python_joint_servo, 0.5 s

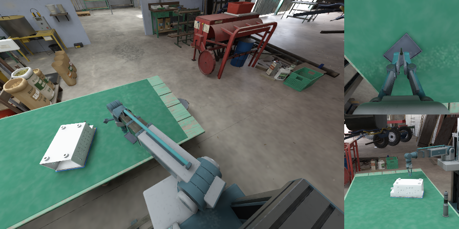R joints -21 90 66 65 4 -93 -52, 589 220 88, -6 6 -100, 95 -29 -8, 6. Torso joints 580. Base. Head -28 50. Camera 23 133 806, 57 -31 -76, -47 -88 0
arm.servo_j([-0.360, 1.578, 0.066, 0.065, 0.077, -1.617, -0.914])
arm.gripper.move(0.006)
torso.move(0.580)
base.move(0.000, 0.000, 0.000)
head.move(-0.493, 0.865)

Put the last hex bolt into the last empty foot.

arm.servo_j([-0.321, 1.594, 0.084, 0.083, 0.294, -1.649, -0.586])
arm.gripper.move(0.000)
